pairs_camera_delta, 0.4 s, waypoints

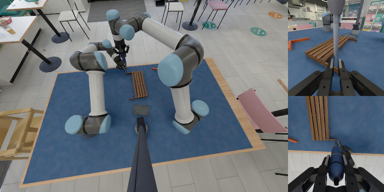R -180 -349 812, 0 43 90, -98 16 -8, 30. L -199 -284 1005, 63 76 -13, -76 58 -28, 10. Camera 843, 0 -43 -90

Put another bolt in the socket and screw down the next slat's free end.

R: position x=+50 y=-4 z=+5 rotation rx=-0.1 ry=-0.1 rz=+0.0 grip=-30 | L: position x=+8 y=+3 z=+8 rotation rx=+6.9 ry=-2.5 rz=+1.8
